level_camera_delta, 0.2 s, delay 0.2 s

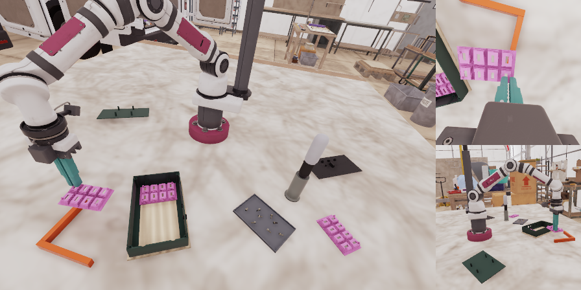R -311 407 329, 0 100 1, -99 0 13, 3. Camera 1258, 6 62 78, 99 -10 0

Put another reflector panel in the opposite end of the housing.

R592493463499476499497
